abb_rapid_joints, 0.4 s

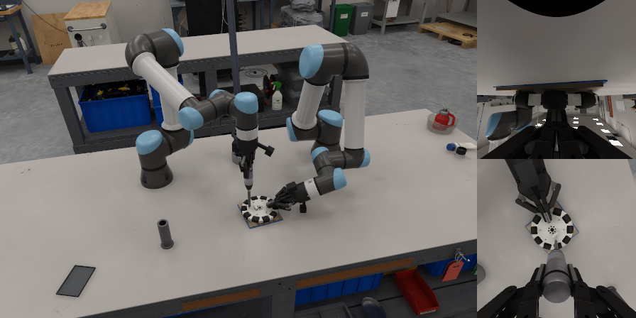R joints 33 1 109 109 90 -27, 385 -52 216, -1 0 -100, 87 -50 -1, 33. L joints 5 25 137 148 27 74, 403 41 46, -19 -88 -43, 98 -21 0, 0. Camera 1388 -263 958, -82 14 -56, 20 98 -4
T_ROB_R: MoveAbsJ [32.6,0.6,109.1,109.5,89.8,-27.3], vmax, fine, tool0;
T_ROB_R: g_MoveTo 33.4;
T_ROB_L: MoveAbsJ [4.8,25.1,136.9,147.7,26.9,74.0], vmax, fine, tool0;
T_ROB_L: g_MoveTo 0.0;

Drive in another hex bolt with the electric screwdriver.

T_ROB_R: MoveAbsJ [32.7,0.9,109.6,110.2,90.0,-27.2], vmax, fine, tool0;
T_ROB_R: g_MoveTo 0.4;
T_ROB_L: MoveAbsJ [4.8,25.4,137.0,148.2,27.8,74.3], vmax, fine, tool0;
